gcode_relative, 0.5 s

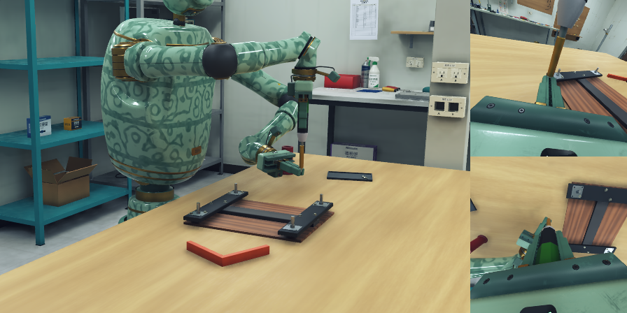R 520 -41 229, 0 0 -100, 34 -94 0, 30. L 511 -36 88, 90 -42 -13, -42 -91 0, 2. Base. Camera 1163 -1779 502, -43 88 -20, 90 44 2

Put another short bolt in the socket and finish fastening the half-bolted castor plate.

T1 G91 G1 X-0.4 Y0.1 Z4.0 A0.0 B0.0 C0.0 S0.5
T2 G91 G1 X0.0 Y0.0 Z0.0 A0.0 B0.0 C0.0 S2.8
